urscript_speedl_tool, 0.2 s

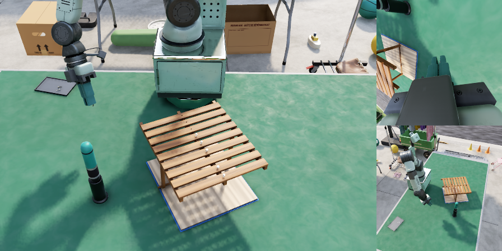R -322 742 913, 22 90 -38, -71 41 57, 6. Camera 910, 0 68 73, 100 0 0

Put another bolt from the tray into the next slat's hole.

speedl(in_tool([-0.033, -0.216, 0.023, -0.20, -0.21, 0.58]), a=5)
rq_move(255)
